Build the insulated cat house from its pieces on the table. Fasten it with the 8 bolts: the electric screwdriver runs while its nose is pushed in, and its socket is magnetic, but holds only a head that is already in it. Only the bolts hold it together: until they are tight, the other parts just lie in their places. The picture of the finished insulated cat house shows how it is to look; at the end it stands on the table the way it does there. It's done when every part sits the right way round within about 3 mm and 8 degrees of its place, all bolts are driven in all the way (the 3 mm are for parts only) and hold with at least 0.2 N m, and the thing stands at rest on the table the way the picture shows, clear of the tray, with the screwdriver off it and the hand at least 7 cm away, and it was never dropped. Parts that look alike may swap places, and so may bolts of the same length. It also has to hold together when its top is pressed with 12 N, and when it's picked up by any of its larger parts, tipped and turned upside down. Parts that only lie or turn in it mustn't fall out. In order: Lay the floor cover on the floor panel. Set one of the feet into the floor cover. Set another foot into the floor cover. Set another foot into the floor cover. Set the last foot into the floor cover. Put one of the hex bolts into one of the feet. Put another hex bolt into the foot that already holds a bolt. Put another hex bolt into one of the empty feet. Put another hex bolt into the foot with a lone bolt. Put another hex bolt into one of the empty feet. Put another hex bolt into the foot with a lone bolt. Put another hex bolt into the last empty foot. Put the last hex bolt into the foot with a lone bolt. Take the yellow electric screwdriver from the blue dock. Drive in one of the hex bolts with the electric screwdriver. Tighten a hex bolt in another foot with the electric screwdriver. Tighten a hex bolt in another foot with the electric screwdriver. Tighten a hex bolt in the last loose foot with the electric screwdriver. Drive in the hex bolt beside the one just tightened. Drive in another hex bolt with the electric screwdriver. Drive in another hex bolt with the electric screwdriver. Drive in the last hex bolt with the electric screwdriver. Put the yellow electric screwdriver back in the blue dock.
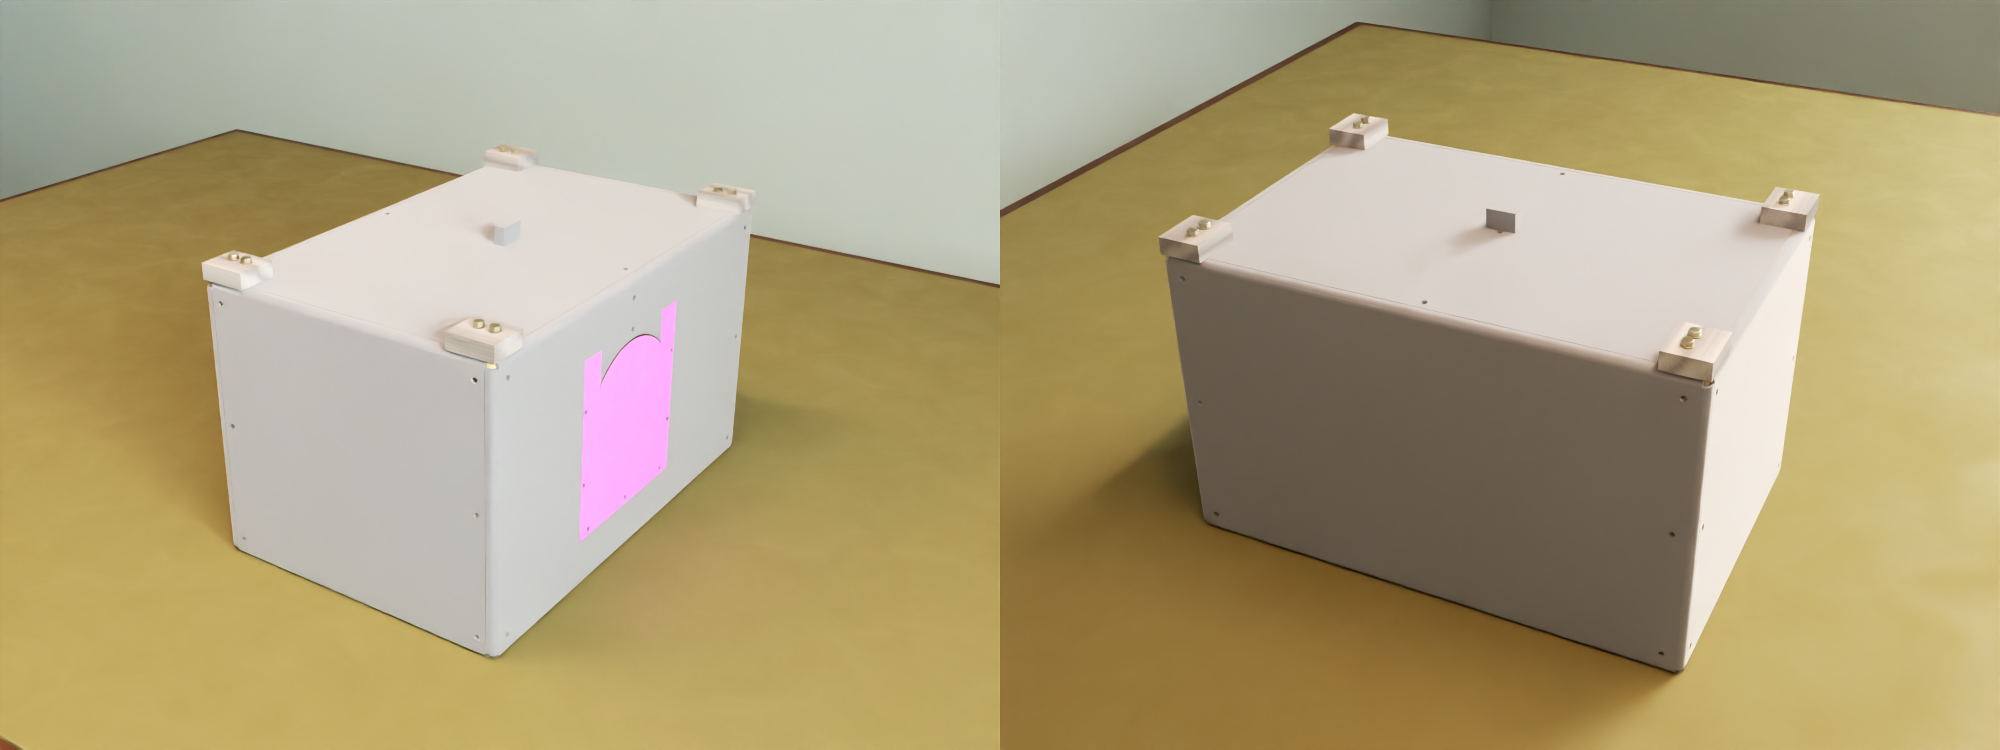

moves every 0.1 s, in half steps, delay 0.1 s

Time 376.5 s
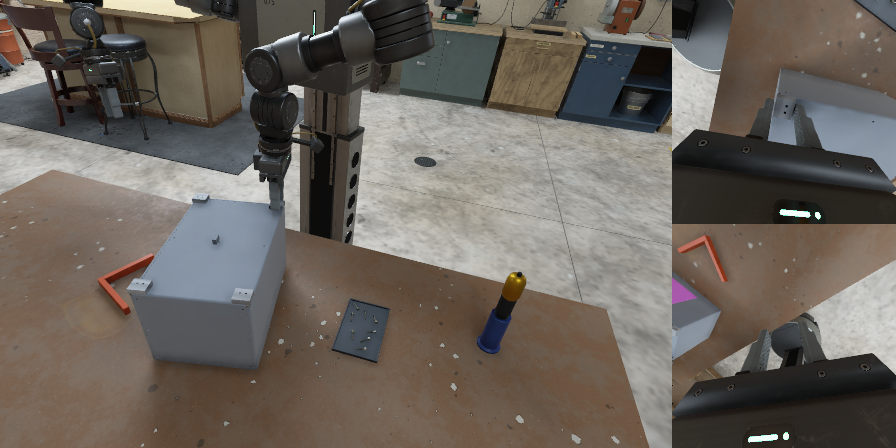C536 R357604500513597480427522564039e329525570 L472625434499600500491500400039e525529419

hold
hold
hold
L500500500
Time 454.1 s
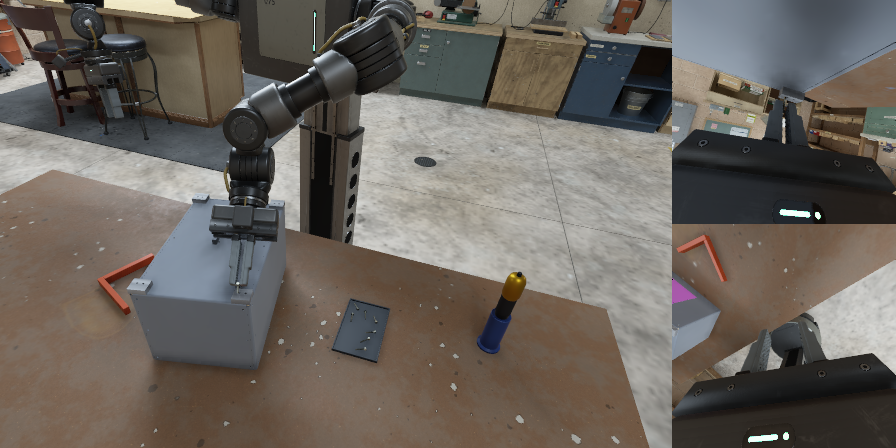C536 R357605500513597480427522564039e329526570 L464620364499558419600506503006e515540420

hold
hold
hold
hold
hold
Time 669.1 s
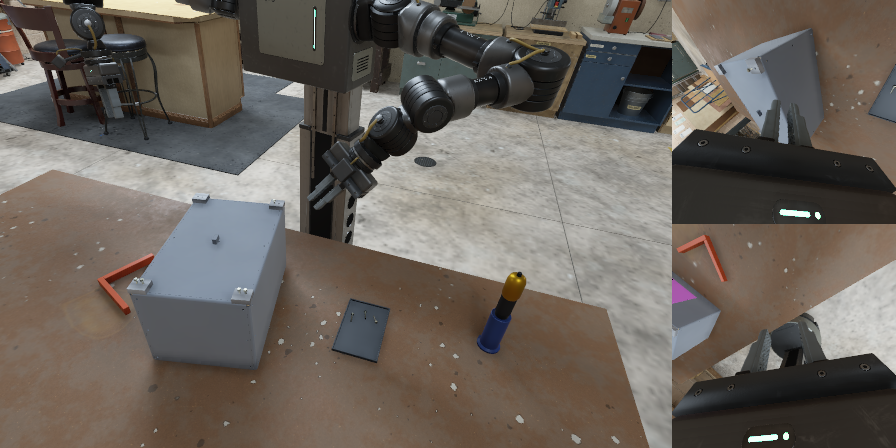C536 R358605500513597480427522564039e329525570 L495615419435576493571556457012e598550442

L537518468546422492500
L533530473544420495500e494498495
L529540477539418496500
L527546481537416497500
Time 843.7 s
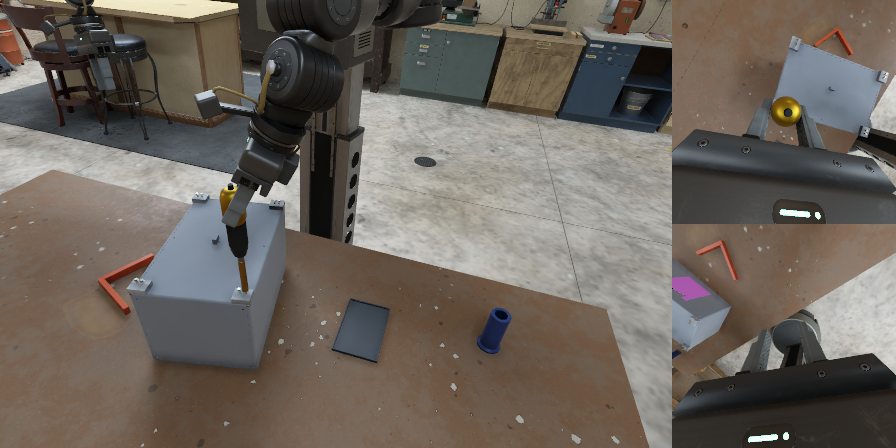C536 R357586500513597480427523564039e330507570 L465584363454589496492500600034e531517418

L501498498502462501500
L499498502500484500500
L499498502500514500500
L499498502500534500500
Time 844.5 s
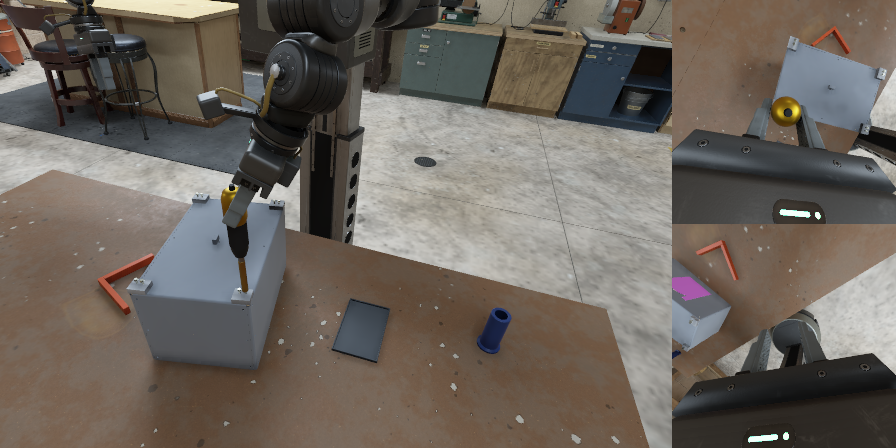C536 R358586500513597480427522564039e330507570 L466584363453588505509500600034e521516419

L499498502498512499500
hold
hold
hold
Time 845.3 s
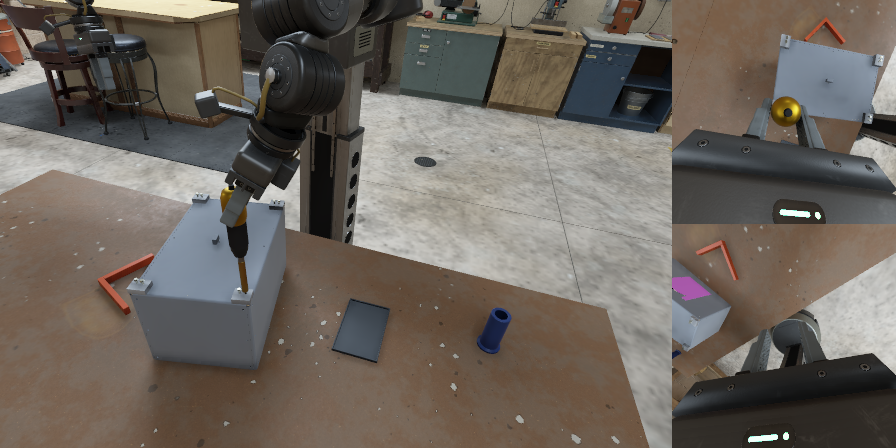C536 R357586500513597480427522564039e330507570 L465584363454589507515500599034e518515420

hold
hold
hold
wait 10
L500502500
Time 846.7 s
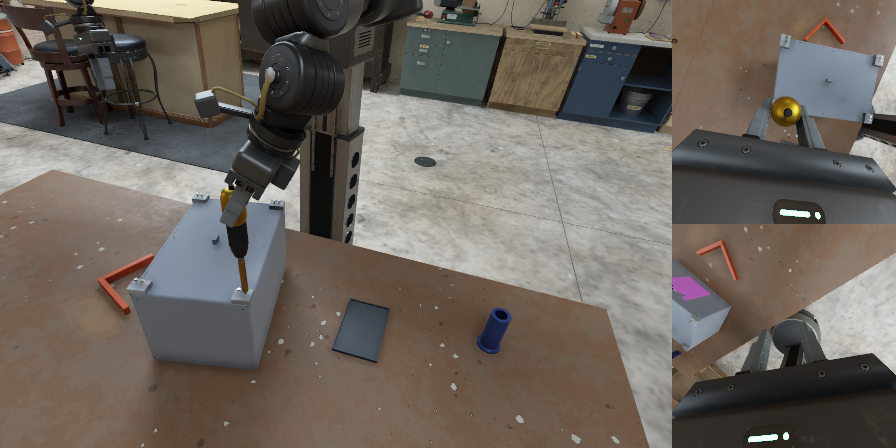C536 R357586500513597480427522564039e330507570 L466584363454589507515500599034e518515420

L500506500
L500512500
hold
hold
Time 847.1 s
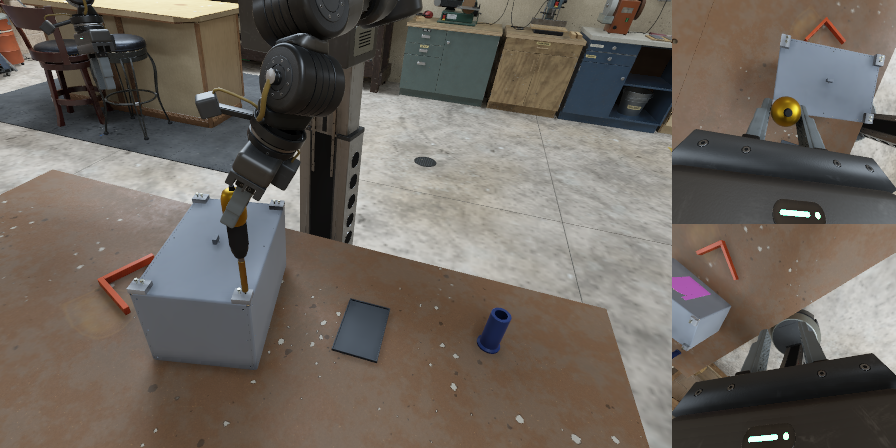C536 R357586500513597480427523564039e330507570 L466584364454589506515501599034e518516420

L501508498
L501510498
hold
L500510500
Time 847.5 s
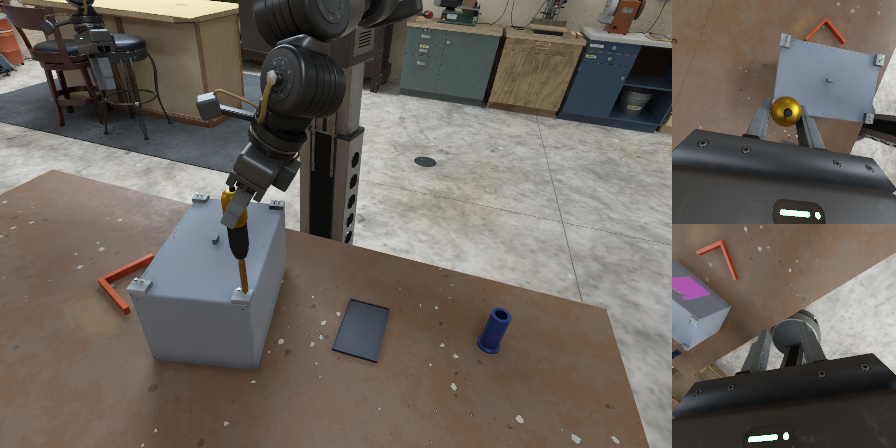C536 R357586500513597480427523564039e330507570 L466585364454588507515500599034e518516419

hold
hold
hold
hold
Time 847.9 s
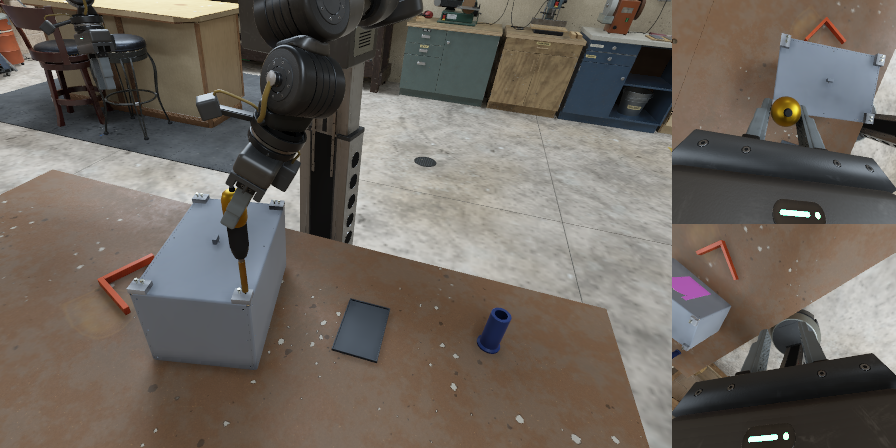C536 R357586500513597480427523564039e330507570 L466585364454589506515500599034e518516419

hold
L500512500
hold
hold
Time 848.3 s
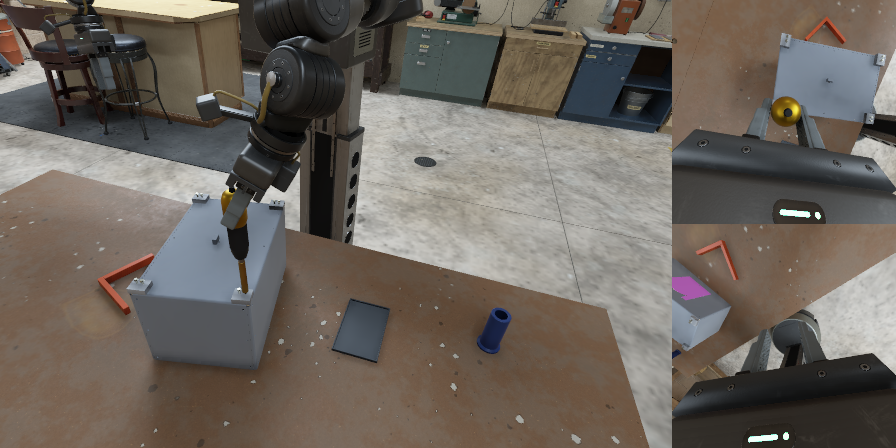C536 R357586500513597480427523564039e330507570 L466585364454589506515501599034e518516419

hold
hold
L501512498
hold
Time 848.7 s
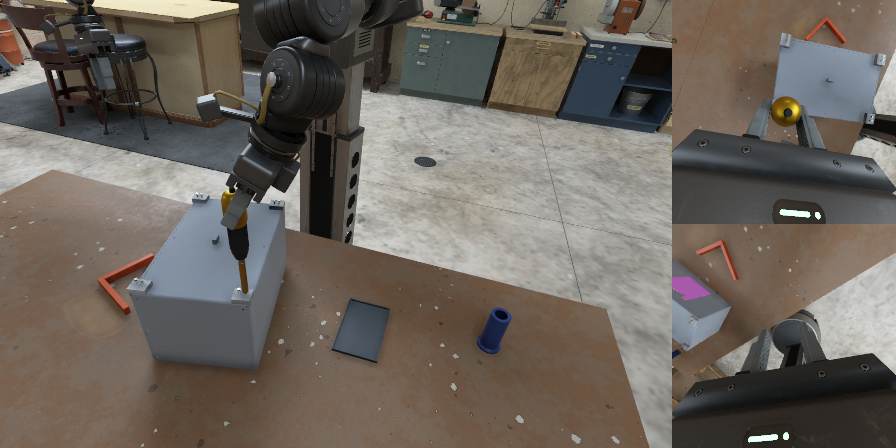C536 R357586500513597480427523564039e330507570 L466585364454589506515500599034e518517419

hold
hold
L498512499
hold
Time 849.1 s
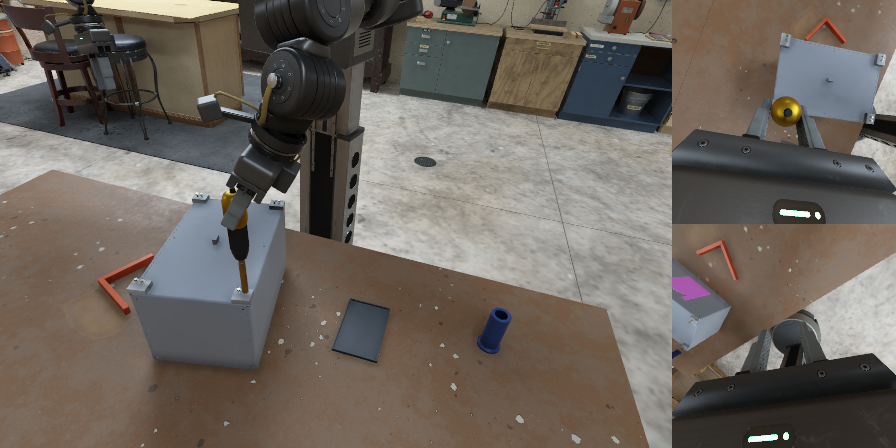C536 R357586500513597480427523564039e330507570 L466585364454588506515500599034e518517419

L500512500
hold
L501512498
hold
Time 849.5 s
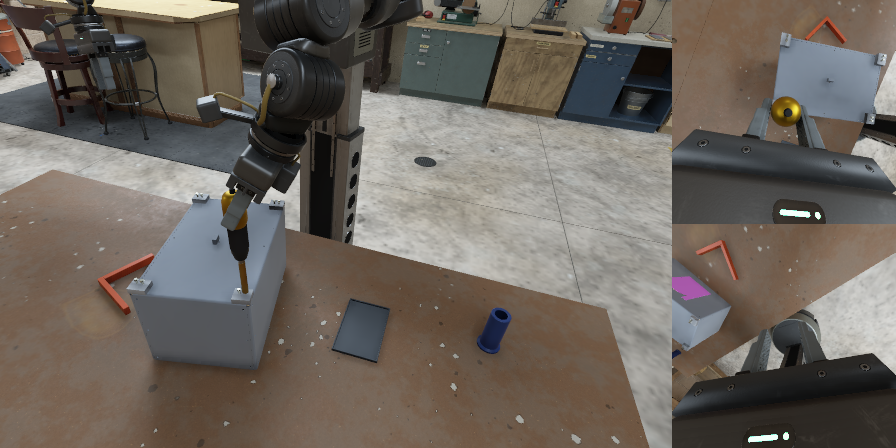C536 R357586500513597480427523564039e330507570 L466585364454588506515501599034e518517419

hold
L498512499
hold
hold
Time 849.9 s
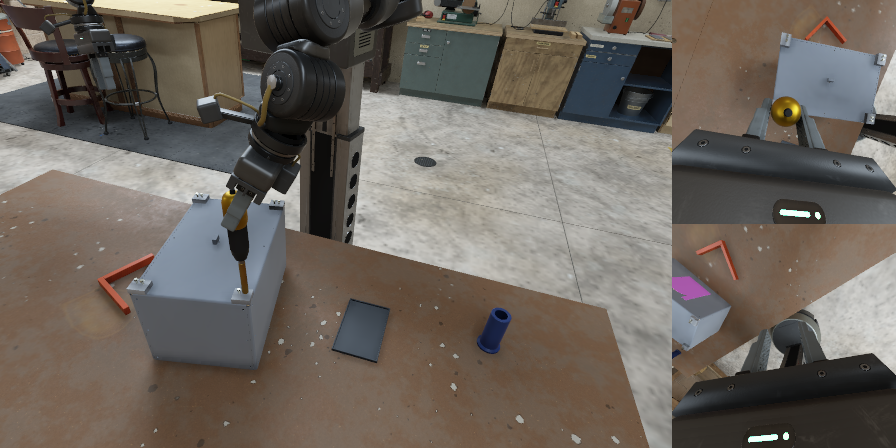C536 R357586500513597480427523564039e330507570 L466586364454589506515500599034e518517419

L500512500
hold
L501512498
hold
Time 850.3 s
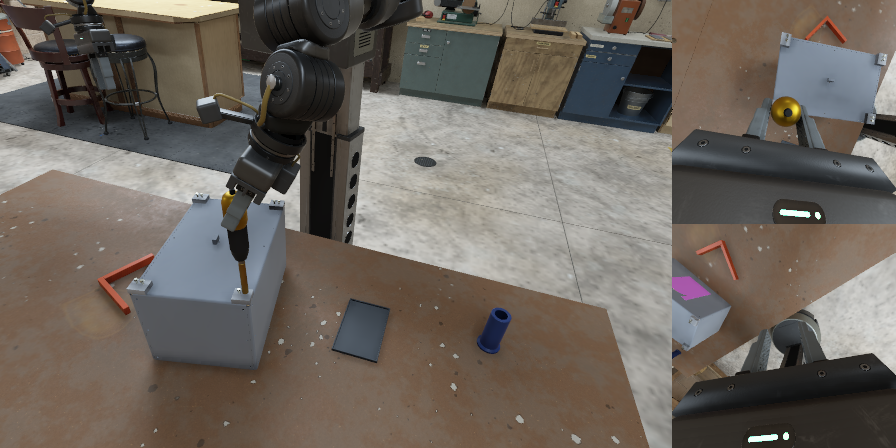C536 R357586500513597480427523564039e330507570 L466586364454588506515501599034e518517419

hold
L498514499
hold
hold
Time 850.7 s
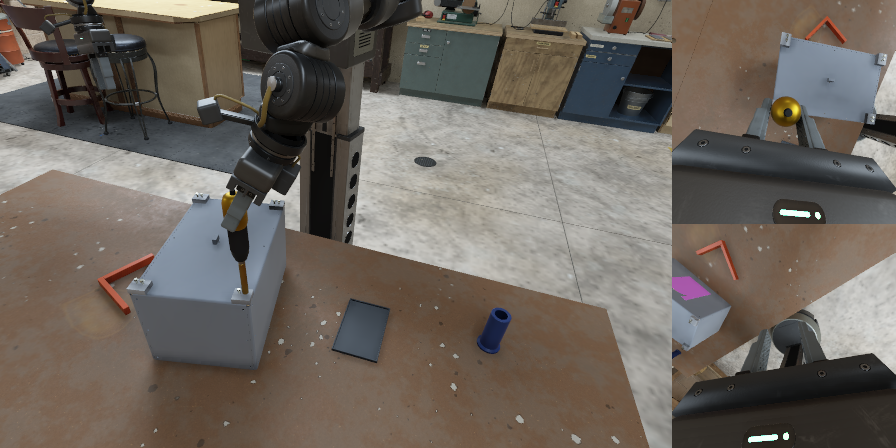C536 R357586500513597480427523564039e330507570 L466586364454589506515500599034e518517419

hold
hold
hold
hold
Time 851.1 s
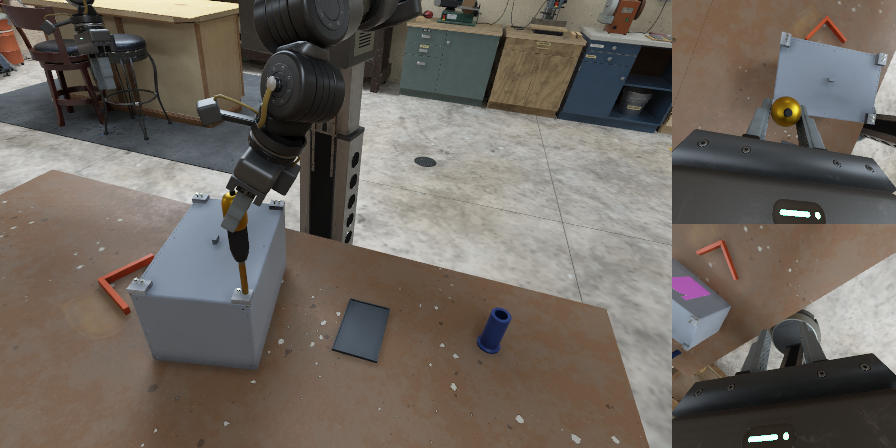C536 R357586500513597480427523564039e330507570 L466586364454589506515500599034e518517419

L500512500
hold
hold
hold
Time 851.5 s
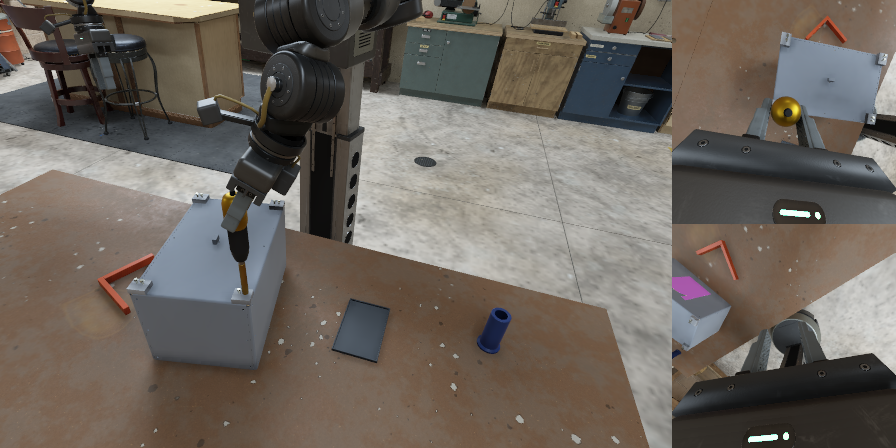C536 R357586500513597480427523564039e330507570 L466586364454589506515501599034e518517419

L501514498
hold
hold
L498512499
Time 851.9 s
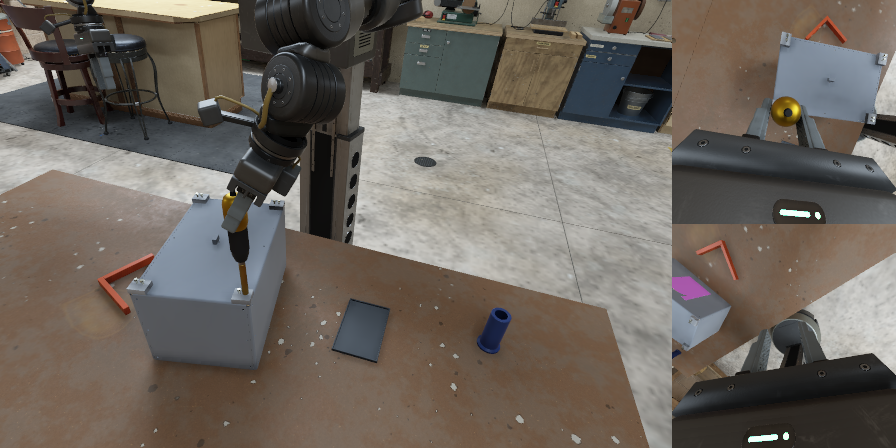C536 R357586500513597480427523564039e330507570 L466586364454588506515501599034e518517419

hold
hold
L500512500
hold
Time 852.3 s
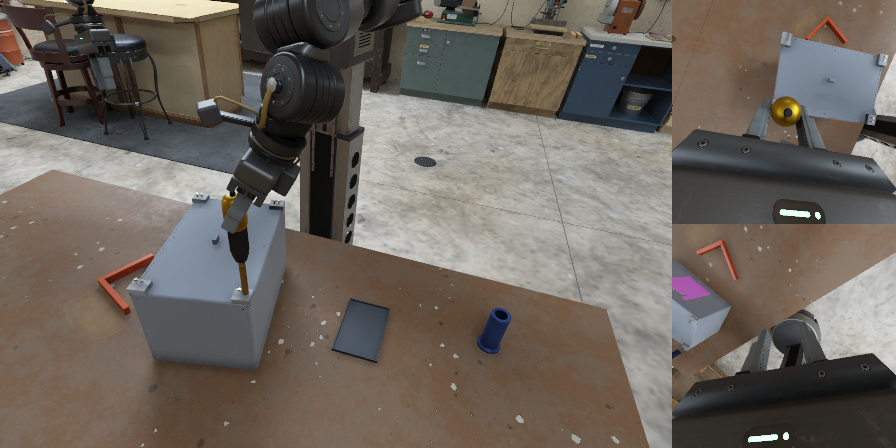C536 R357586500513597480427523564039e330507570 L466586364454589506514500599034e518517419

hold
hold
hold
hold
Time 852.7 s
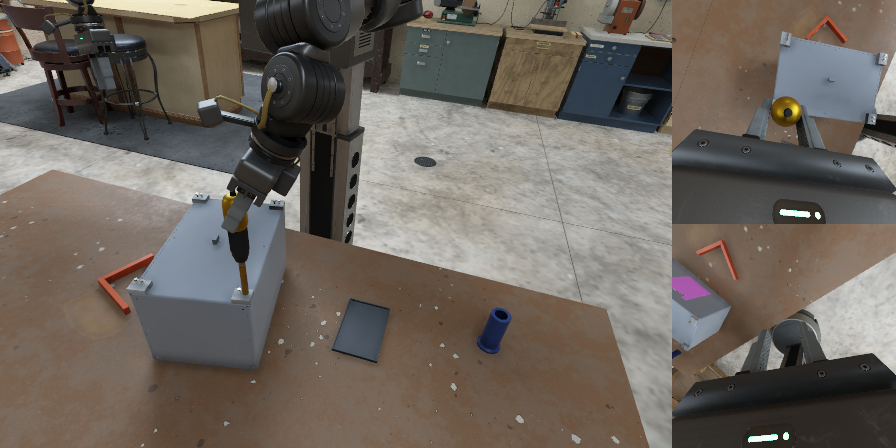C536 R357586500513597480427523564039e330507570 L466586364454589506515501599034e518517419

hold
hold
hold
hold
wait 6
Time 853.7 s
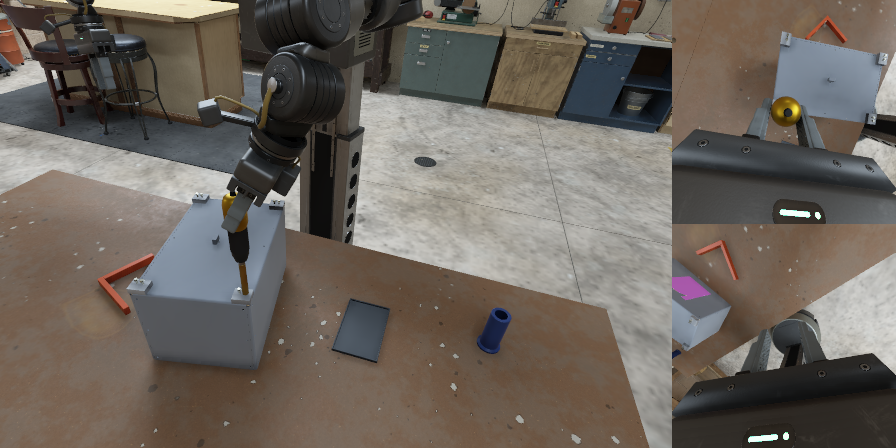C536 R357586500513597480427523564039e330507570 L466586364454589506515501599034e518517419

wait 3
L498508499
L498502499
L498494499
L500486500
L500480500
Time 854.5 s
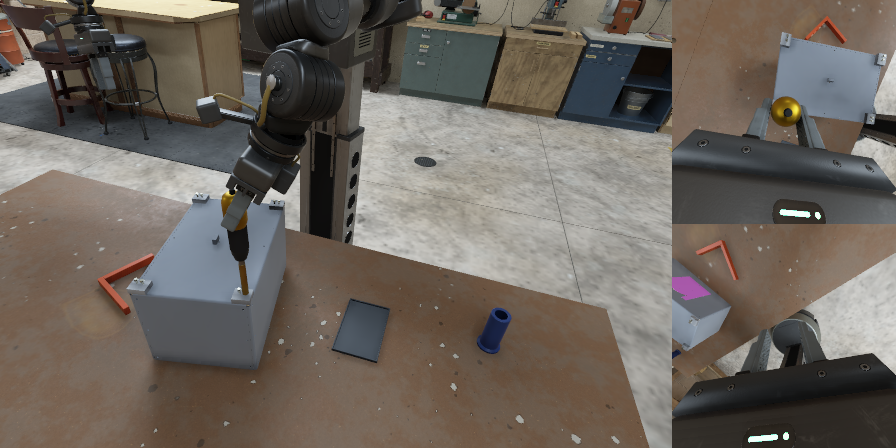C536 R357586500513597480427522564039e330507570 L466585363454589507515500599034e518516420

L500472500
L502476501
L502486504
hold
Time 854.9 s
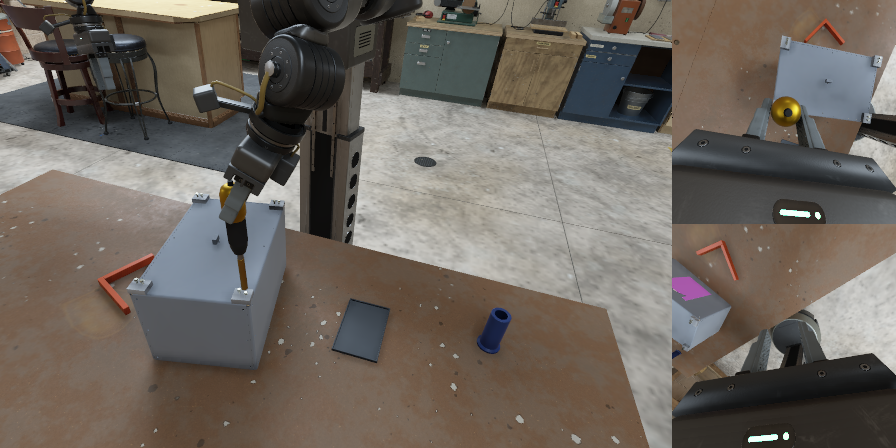C536 R357586500513597480427522564039e330507570 L466581363454589507515500599034e518514420

L500498500
L500498500502500501500
hold
hold
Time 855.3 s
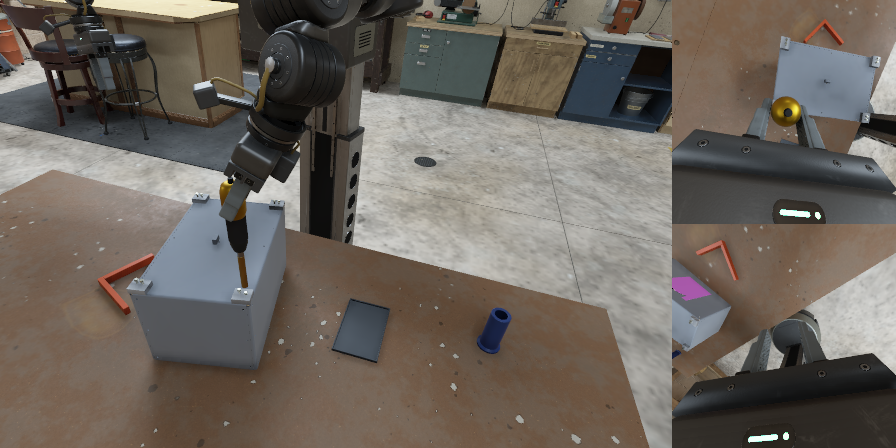C536 R357586500513597481427522564039e330507570 L466581363454588507515500599034e518514420

hold
hold
hold
hold
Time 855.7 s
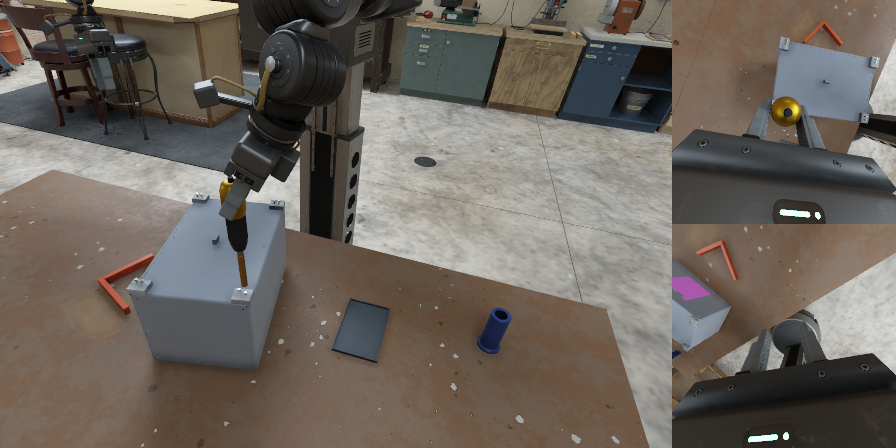C536 R357586500513597480427522564039e330507570 L466581363454588507515500599034e518514420

hold
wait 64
L500498500
L497496500500498500500
L492496501500496500500
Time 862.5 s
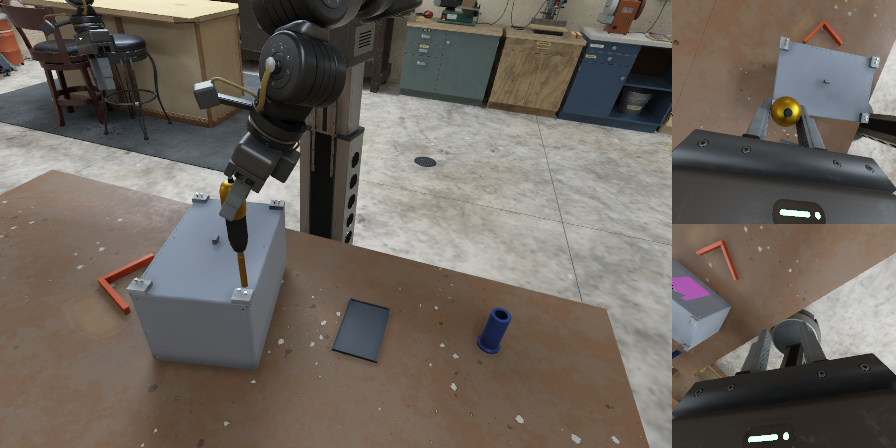C536 R357586500513597480427522564039e330507570 L465581363454588507515500599034e517514420

L475494502500488497500
L455492501500478497500
L431494502500466497500
L411496504500456497500
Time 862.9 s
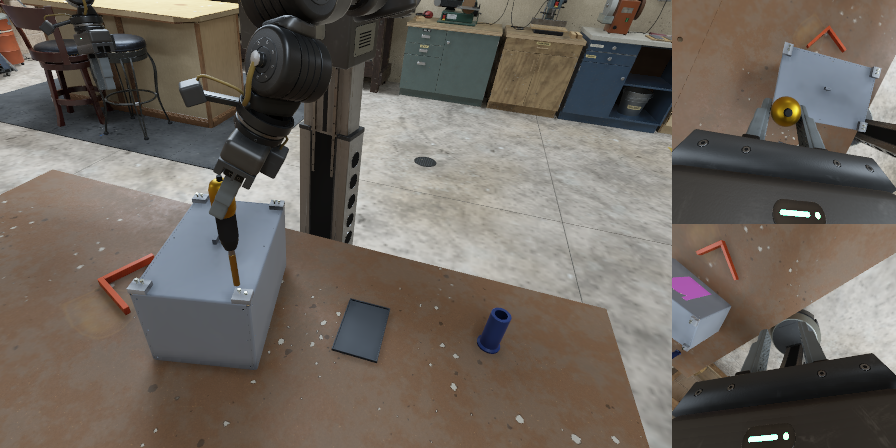C536 R358586500513597480427522564039e330507570 L459580363455589502503500600034e514514421

L394498505498448499500
L388500503497444500500
L397502502497450503500
L412500502499458504500
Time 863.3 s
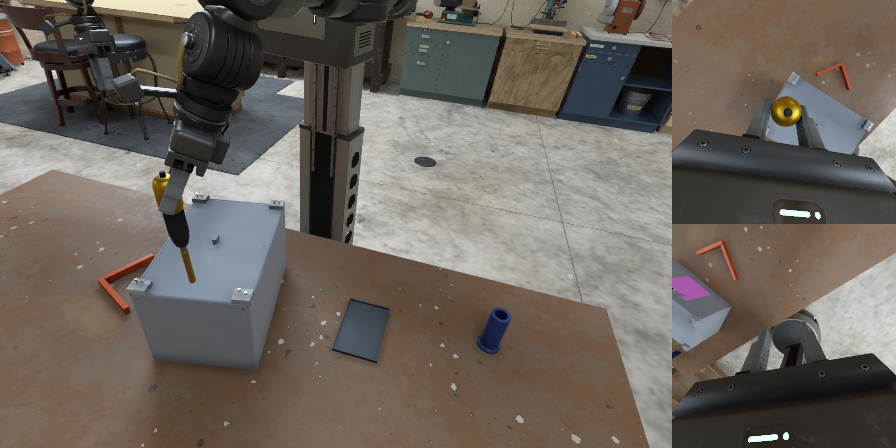C536 R357586500513597480427522564039e330507570 L437581364458590485467501594034e501517424

L436500502499468504500
L459500499497478503500
L480498499499488502500
hold
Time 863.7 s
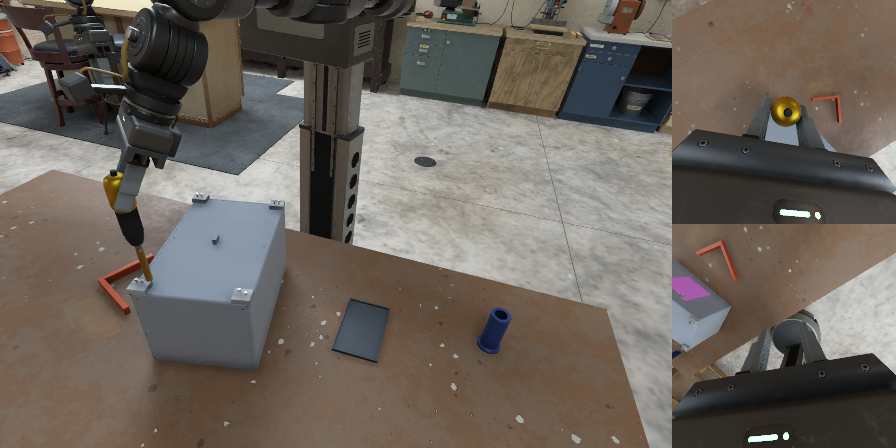C536 R357586500513597480427523564039e330507570 L425581364460588475448500585034e491518429

hold
hold
hold
hold
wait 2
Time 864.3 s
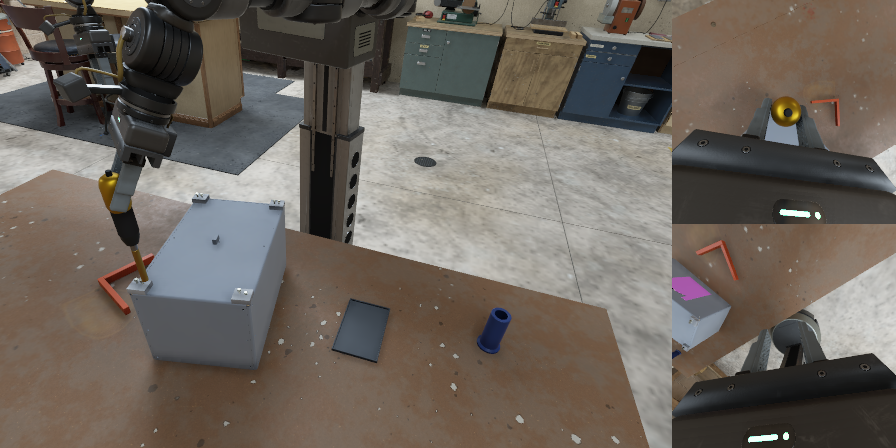C536 R357586500513597480427522564039e330507570 L425581364460589475447500585034e490518429

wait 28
L499498502
L496500505
L492500506
L492500506
L491500508
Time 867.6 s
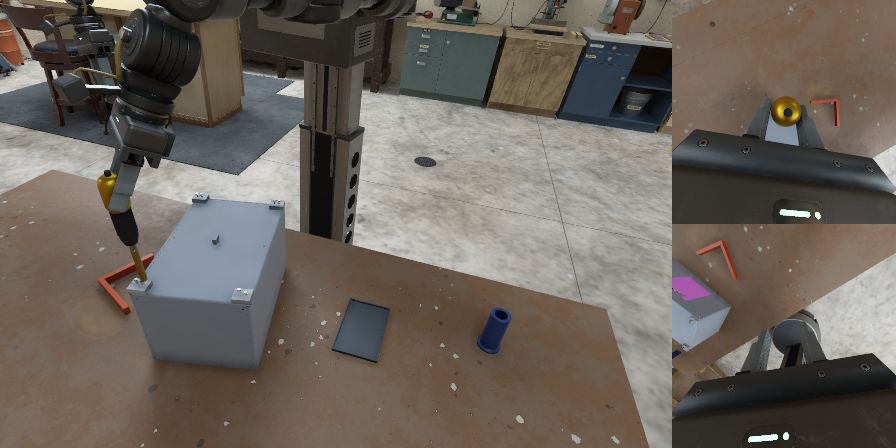C536 R357586500513597480427522564039e330507570 L424582365461589475447500585034e489518430

L492500509
L494500508
L496502505
hold
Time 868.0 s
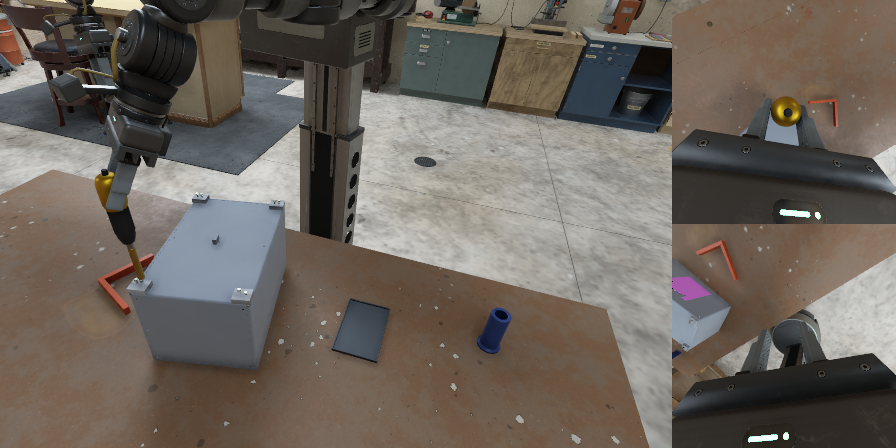C536 R357586500513597480427522564039e330507570 L422582366461589475447500585034e489519430

L499500502
hold
L502500501
hold
hold
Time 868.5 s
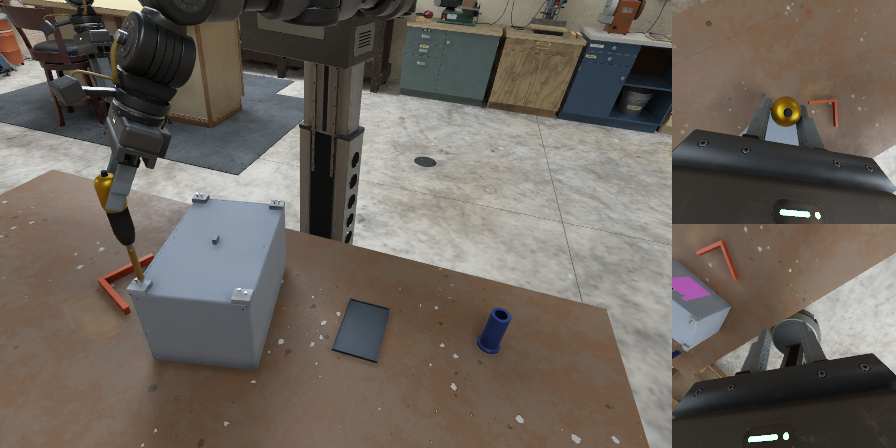C536 R357586500513597480427522564039e330507570 L422583366461589475447500585034e489519430

L500500500
hold
hold
L502500501
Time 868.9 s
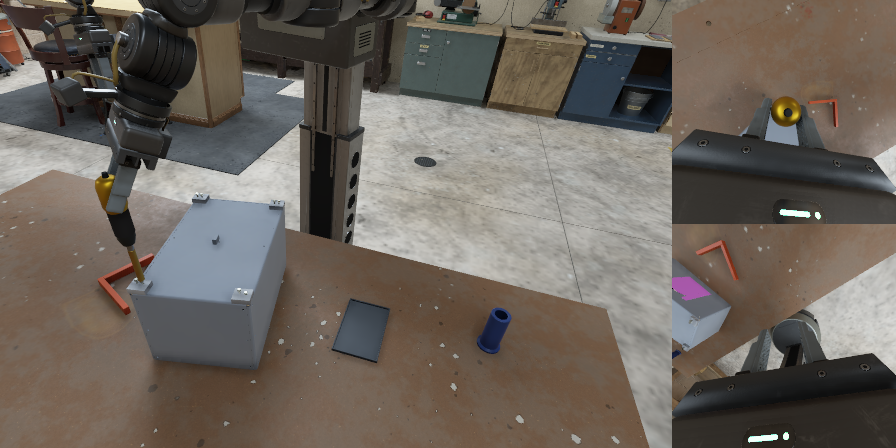C536 R357586500513597480427522564039e330507570 L422583366460588475447500585034e489519430

hold
L502498501
hold
hold
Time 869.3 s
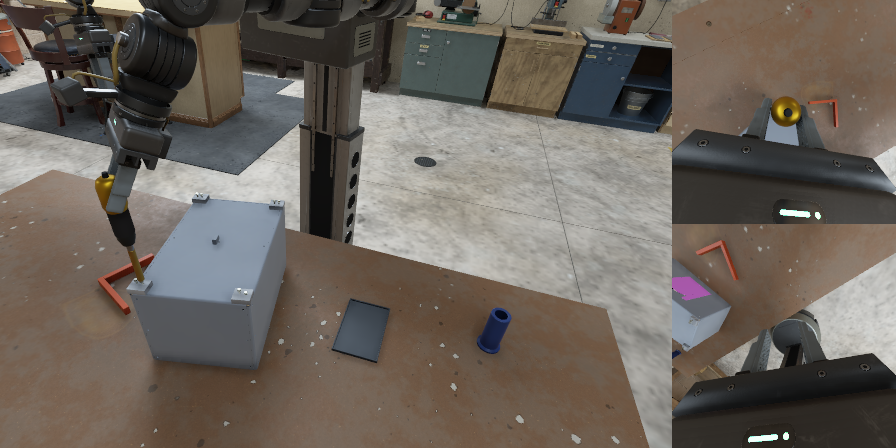C536 R357586500513597480427522564039e330507570 L422583366460588475447500585034e489519430

hold
hold
hold
hold
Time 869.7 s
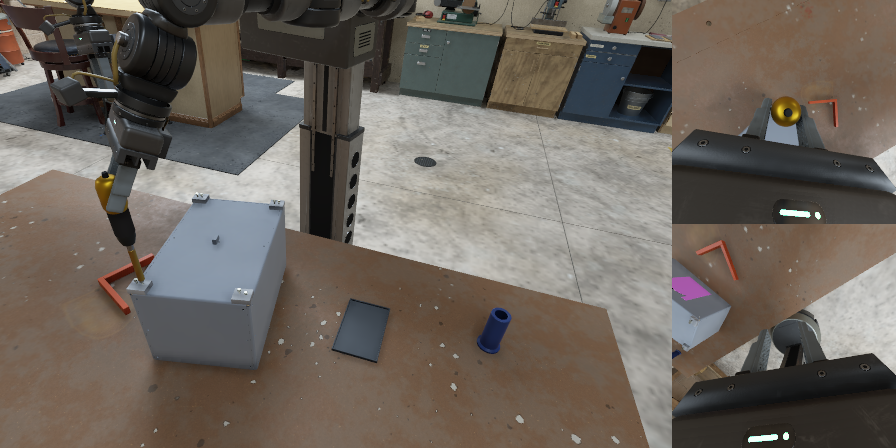C536 R357586500513597480427522564039e330507570 L422583366460589475447500585034e489519430

hold
hold
hold
hold
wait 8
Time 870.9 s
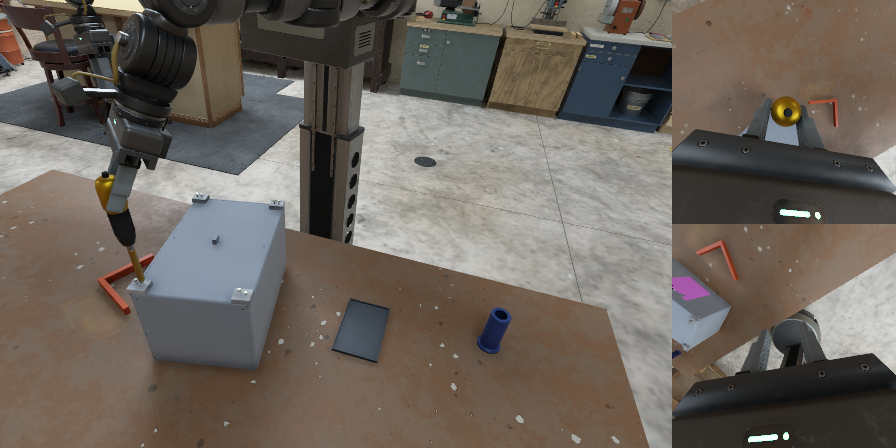C536 R357586500513597480427522564039e330507570 L422583366460588475447500585034e489519430

hold
hold
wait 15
L500498500500492500500
L501500498500478500500
